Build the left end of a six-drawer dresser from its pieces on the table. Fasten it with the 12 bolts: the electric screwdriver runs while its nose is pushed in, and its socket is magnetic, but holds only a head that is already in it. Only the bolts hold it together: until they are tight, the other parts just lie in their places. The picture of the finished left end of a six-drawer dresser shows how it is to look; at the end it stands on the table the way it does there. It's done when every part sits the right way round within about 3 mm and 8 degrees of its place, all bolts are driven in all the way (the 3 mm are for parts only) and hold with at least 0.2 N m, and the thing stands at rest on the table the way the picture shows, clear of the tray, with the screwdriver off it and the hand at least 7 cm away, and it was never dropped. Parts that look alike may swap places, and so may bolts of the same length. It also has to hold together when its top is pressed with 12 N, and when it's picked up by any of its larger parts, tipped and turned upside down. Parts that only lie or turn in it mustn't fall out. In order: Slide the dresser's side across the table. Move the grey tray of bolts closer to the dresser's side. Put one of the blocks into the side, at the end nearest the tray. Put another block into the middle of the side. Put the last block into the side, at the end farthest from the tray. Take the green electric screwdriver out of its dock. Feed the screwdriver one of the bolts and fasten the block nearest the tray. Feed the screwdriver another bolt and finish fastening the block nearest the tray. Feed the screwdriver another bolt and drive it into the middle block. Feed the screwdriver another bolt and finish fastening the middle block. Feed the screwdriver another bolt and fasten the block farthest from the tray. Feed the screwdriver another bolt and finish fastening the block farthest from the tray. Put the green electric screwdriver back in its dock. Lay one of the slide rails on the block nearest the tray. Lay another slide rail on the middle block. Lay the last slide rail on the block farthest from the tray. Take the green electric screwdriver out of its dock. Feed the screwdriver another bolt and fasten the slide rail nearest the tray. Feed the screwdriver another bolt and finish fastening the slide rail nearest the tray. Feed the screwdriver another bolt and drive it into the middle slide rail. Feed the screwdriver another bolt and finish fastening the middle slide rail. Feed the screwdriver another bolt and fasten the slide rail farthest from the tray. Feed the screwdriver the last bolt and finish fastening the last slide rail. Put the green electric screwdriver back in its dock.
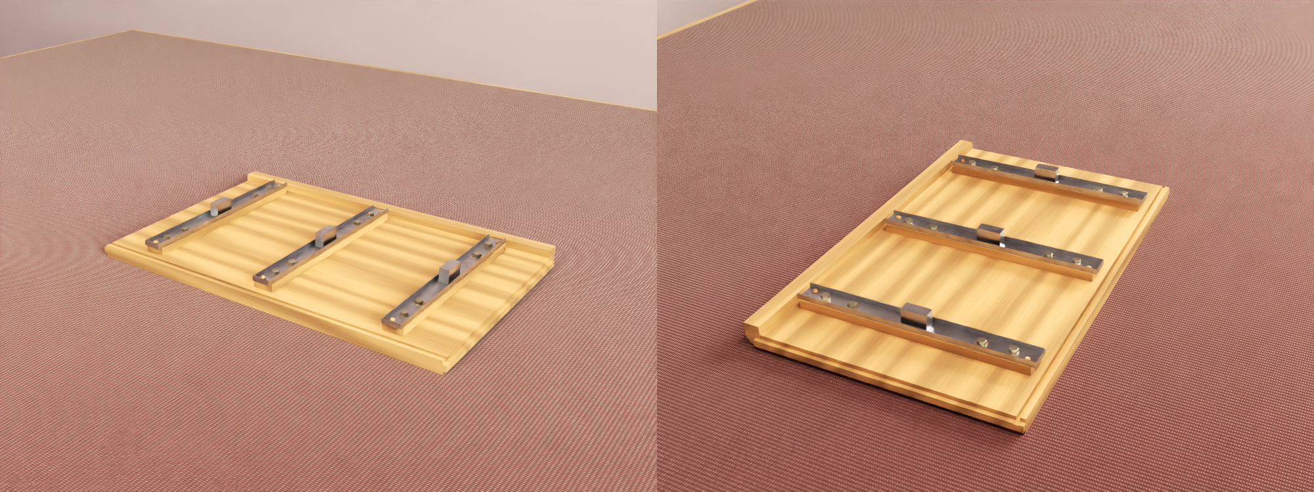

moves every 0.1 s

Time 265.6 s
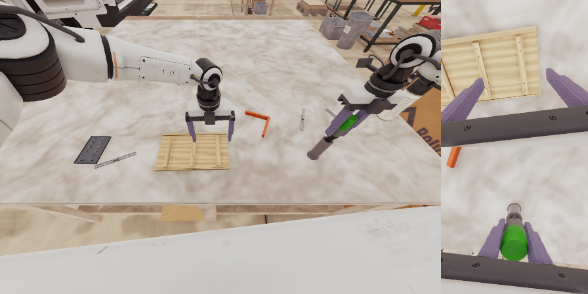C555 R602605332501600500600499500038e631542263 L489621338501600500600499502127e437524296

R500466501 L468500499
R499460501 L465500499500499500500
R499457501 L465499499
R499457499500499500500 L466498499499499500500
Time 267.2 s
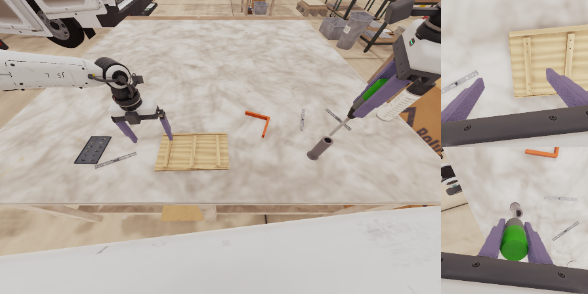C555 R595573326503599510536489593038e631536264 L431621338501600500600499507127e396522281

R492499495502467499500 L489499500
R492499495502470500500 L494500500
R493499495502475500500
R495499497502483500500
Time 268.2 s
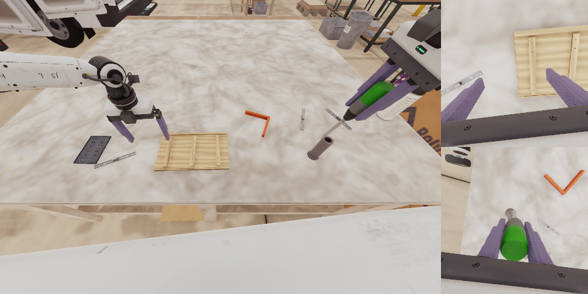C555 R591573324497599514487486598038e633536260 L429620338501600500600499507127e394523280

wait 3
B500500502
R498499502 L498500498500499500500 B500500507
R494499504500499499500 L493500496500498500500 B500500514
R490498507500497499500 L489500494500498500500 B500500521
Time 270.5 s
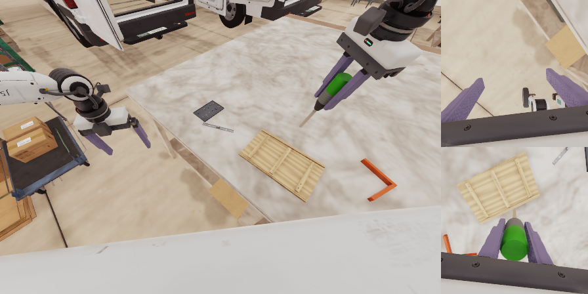C555 R575574336496599514473485595038e624537277 L413621326501600500598499521127e380524267

B500500581
R501499499 B500500579
R502499498 L502499501 B500500577
R503499498501501500500 L503499502500501500500 B500500574
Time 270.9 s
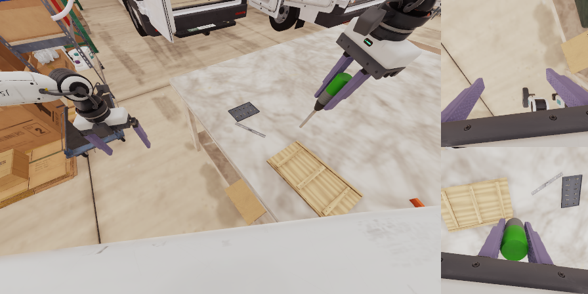C555 R575574336496599514473486595038e624537276 L413621327501600500598499522127e380524267

R504499497 L504500503 B500500571
R505499496500501500500 L505500504500501500500 B500500567
R507499496500502500500 L506500504500502500500 B500500563
R508499495500502500500 L507500505500502501500 B500500558
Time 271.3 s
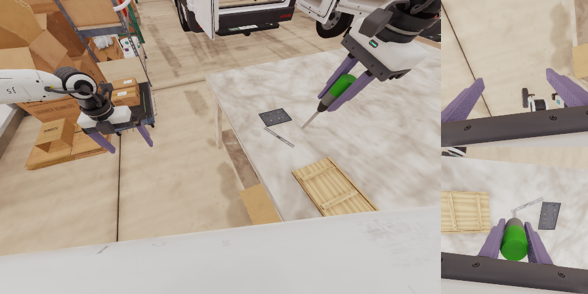C555 R578574334496599514475485596038e625537274 L415621328501600500598499520127e382524269

R508498494500502500500 L508500506500502501500 B500500553
R509498494500502500500 L509500506500502500500 B500500548
R510499494500502500500 L509500506500503500500 B500500542
R510499493500503500500 L510499507500503500500 B500500535
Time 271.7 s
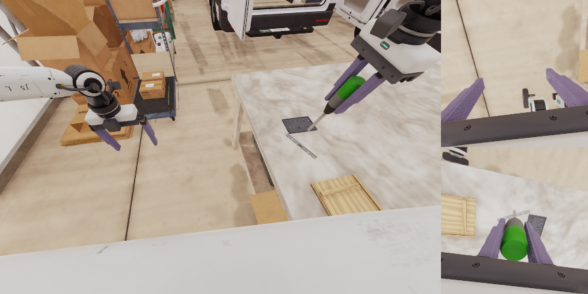C555 R582574332497599514478485597038e628537270 L419621331501600500599499516127e385524272

R511499492500503500500 L512499508500502500500 B500500528
R512499492500503500500 L512500507500503500500 B500500522
R512499491500503500500 L512500507500503500500 B500500515
R511499491500503500500 L512500508500503500500e512498509 B500500508
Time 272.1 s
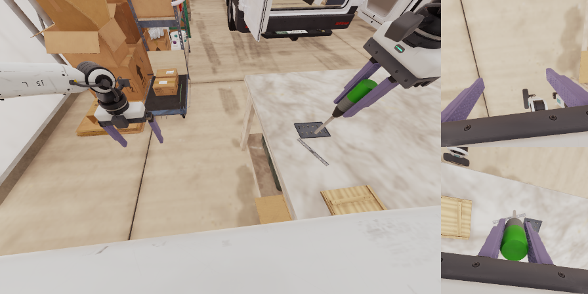C555 R587574328497599514483485597038e631537265 L424621335501600500599499512127e389525276

R512499491500503500500e506499486 L513500508500503500500 B502500503
R511499492500502500500 L511499507500502500500 B509500500
R507499495500501500500 L508500505500502500500 B519500500
R503500498499501500500 L504502503 B530500500
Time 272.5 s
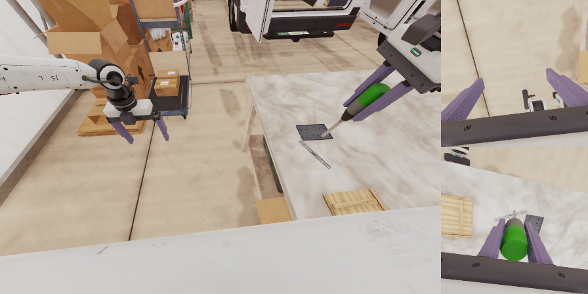C555 R591573325498599515486485598038e633536260 L429621338501600500600499508127e393524280

L502501503 B540500500
B548500500
B554500500
B559500500
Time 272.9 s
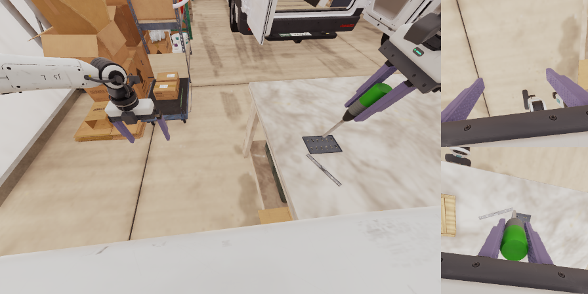C555 R591573324498599514487486598038e633536260 L429621338501600500600499508127e394524280

B563500500
B565500500
B565500500
B563500500
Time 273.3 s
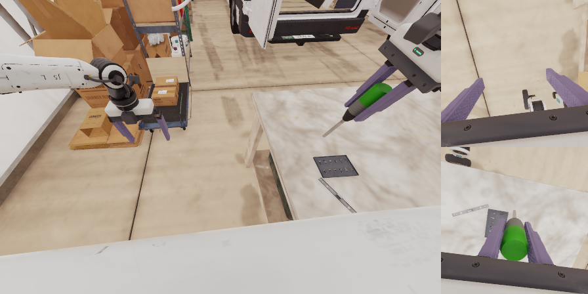C555 R591573324498599514487486598038e633536260 L429621338501600500600499508127e394524280

B559500500
B554500500
B548500500
B540500500
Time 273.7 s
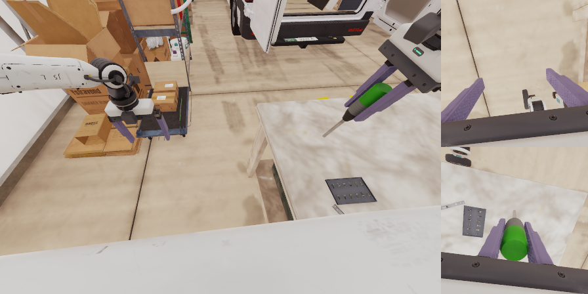C555 R591573324498599514487486598038e633536259 L429621338501600499600499508127e394524280

B531500500
R501498498501500500500 B520500500
B510500500
B502500498
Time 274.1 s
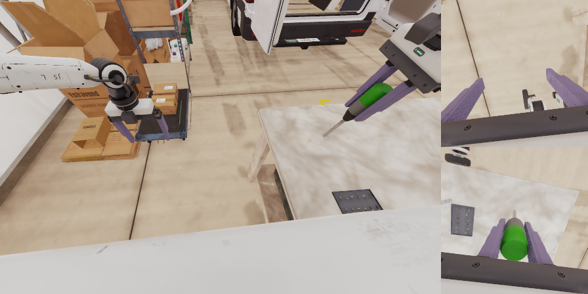C556 R591573324498599514487485598038e633536259 L429621338501600499600499508127e394524280

R502498497500501500500 L502499500501501500500 B499500493
R505499495500502500500 L506500503501502500500 B500500487
R509499493500502500500 L510500506500502500500 B501500480
R510500492500502500500 L512500507500502500500 B501500473
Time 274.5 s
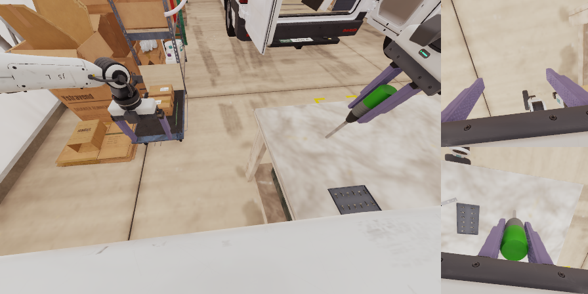C555 R594573322498599515489485598038e634536257 L432621339501600500600499506127e395524281

R511499491500503500500 L513500506500503500500 B500500467
R511498490500503500500 L513500505500503500500 B500500461
R510499490500503500500 L512500506500503500500 B500500456
R509499491500503500500 L511500506 B500500450
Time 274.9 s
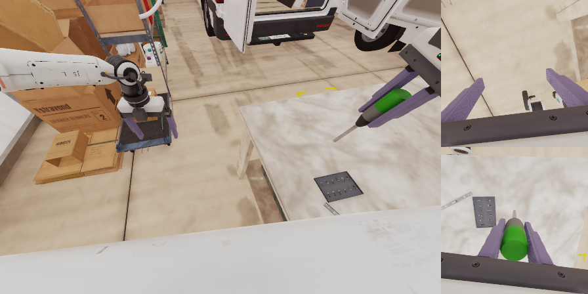C555 R598573318499599515493485599038e636536250 L437621342501600500600499501127e400525285

R509499492 L511500505500502500500 B500500445
R509499492500502500500 L511499505501503500500 B500500440
R508499492500503500500 L510499505501503500500 B500500436
R506499492 L509500504500502500500 B500500432
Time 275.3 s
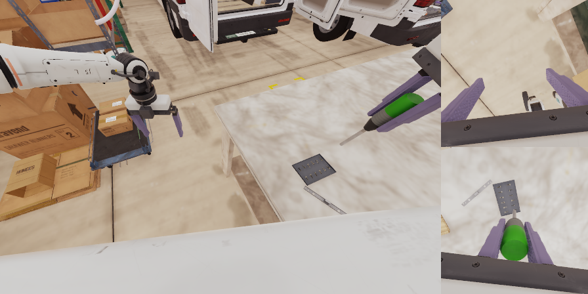C555 R602573315499599515497485599038e637535245 L442621344501600500600499497127e404526287

R506499493500502500500 L508500503 B500500429
R506498494 L507500503500501500500 B500500426
R505498494500501500500 L507500503501502500500 B500500423
R504499495500501500500 L507500503501502500500 B500500420
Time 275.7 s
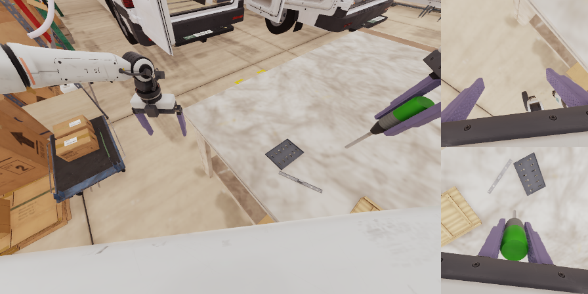C555 R605573312499599515499485599038e637535241 L446621346501600500600499495127e407527289

R504499496500502500500 L505499502 B500500419
R503499496 L503500501500501500500 B500500419
L502500501 B500500418
R501499499 B500500418
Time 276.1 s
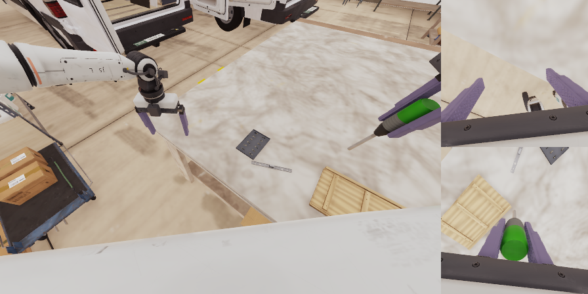C555 R606573311499599515501485599038e638534239 L447621347501600500600499493127e408527289

R501499499e500504502 L501500500 B500500419
R500499500 L500500499 B500500420
R498498501 L499499499 B500500421
R497498502 L497499499 B500500424
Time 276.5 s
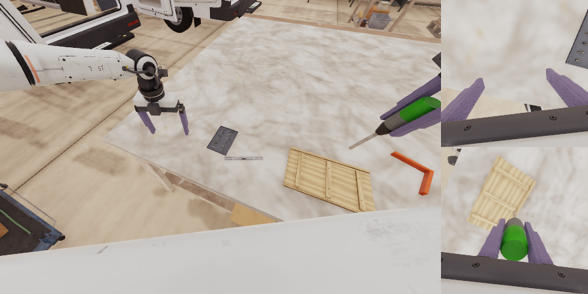C555 R606572311499599515501485599038e637534240 L447620346501600500600499493127e408526289

R497499503500499500500 L496500499500499500500 B500500427
R496499504 L494500498 B500500430
R496499504500499500500 L493500498501498500500 B500500433
R495499504500498499500 L493500497 B500500437
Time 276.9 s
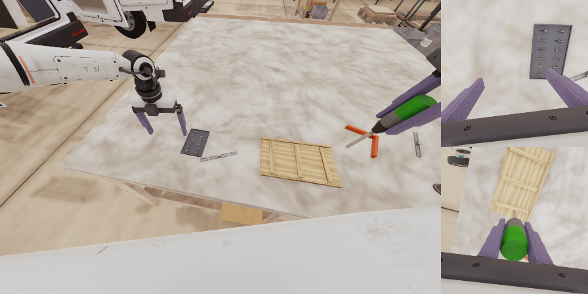C555 R604573312499599515500485599038e637535242 L445620346501600500600499495127e406526288

R494499505 L492500496500499500500 B500500442
R493498507500498500500 L491500496500498500500 B500500447
R492498508500498500500 L490500496500497500500 B500500452
R492499507500498500500 L490500495 B500500458
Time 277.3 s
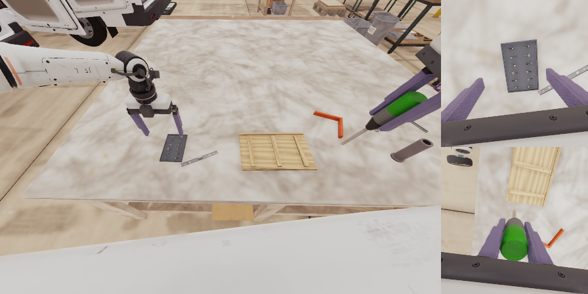C555 R601572315499599515496485599038e636535247 L441620344500600500600500498127e403526286

R491499507500498500500 L489500495500498500500e492496495 B500500464
R490499508500497500500 L488500495500497500500 B500500469
R490499509500497500500 L488500494500497499500 B500500476
R490499509500497500500 L488500494500497499500 B500500483
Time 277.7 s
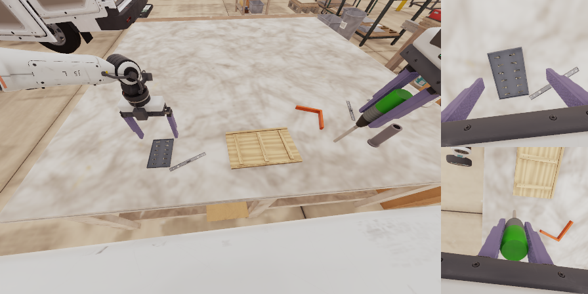C555 R597573319498599515492485599038e635536252 L436621342501600500600499502127e399525284

R489498509500497500500 L487500494500497500500 B500500489
R489498509500497500500 L487500493
R490499509 L488500493500498500500
R491499507501498500500 L490500495500497500500
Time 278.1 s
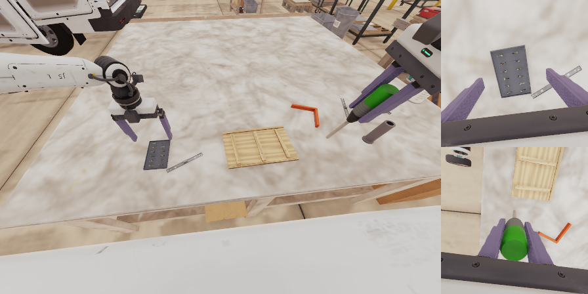C555 R593573323498599514489486598038e633536258 L431620339501600500600499506127e394524281

R495499503 L494500497
R498499501 L498500498
hold
hold
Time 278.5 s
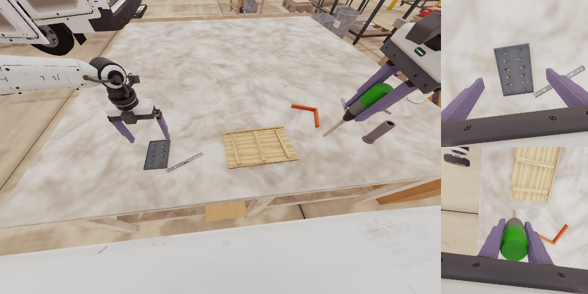C555 R591573324497599515487485598038e633537259 L429621338501600500600499508127e393524280

hold
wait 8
R498499502
R494499505
R487499510499500500500
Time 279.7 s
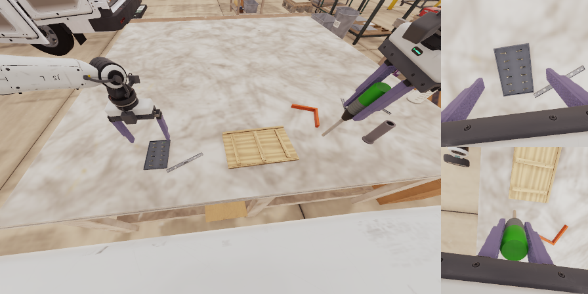C555 R590573325497599515487485598038e632537261 L429621338501600500600499508127e393524280

R479498516
R470499521498500499500
R462500524e475497540
R456500524498500500500e474488537 Le500500500
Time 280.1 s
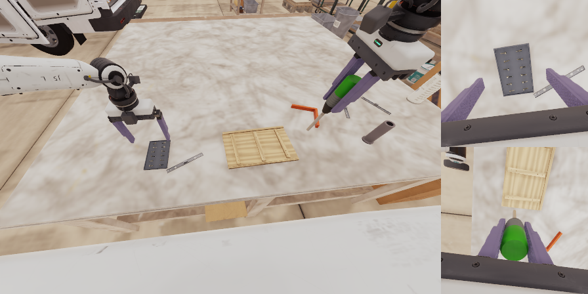C555 R578575334498599512487488598038e624538276 L429622338501600500600499508127e393525280

R454500520498500500500e473484533
R454498517499499500500e471484530
R452496516499499500500e469483528
R452497513499500500500e466483526
